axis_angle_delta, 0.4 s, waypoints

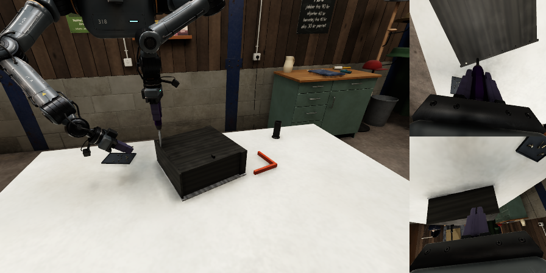R 420 -37 146, -14 73 -67, -98 -19 0, 2. L 403 99 275, 0 0 -100, 96 -30 -1, 27. Base. Camera 1208 74 581, -85 24 -46, 28 96 -2

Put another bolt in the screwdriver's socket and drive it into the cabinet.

right position: 0.0 0.0 0.0; gripper: 0.0
left position: 0.0 0.0 -0.4; rotation: 0.06 -0.76 -0.65 0.4; gripper: 0.0
